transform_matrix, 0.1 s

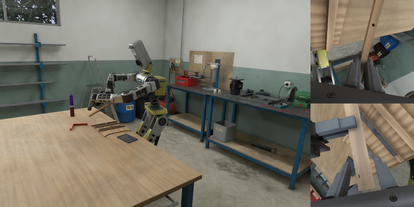R 406 -3 200, 19 61 -77, -30 -71 -64, 42. L 480 15 158, -30 -70 -65, 35 -71 61, 8. Base. Camera 723 1957 708, -36 -90 -25, -93 36 3
right matrix: 0.935 -0.297 0.195 0.406 -0.352 -0.709 0.611 -0.003 -0.043 -0.640 -0.767 0.200; gripper: 0.042
left matrix: 0.886 0.350 -0.305 0.480 0.041 -0.713 -0.700 0.015 -0.462 0.608 -0.646 0.158; gripper: 0.008
base: 0.000 0.000 0.000

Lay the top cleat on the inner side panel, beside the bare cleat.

right matrix: 0.935 -0.297 0.194 0.405 -0.351 -0.709 0.611 -0.005 -0.044 -0.640 -0.767 0.204
left gripper: 0.005
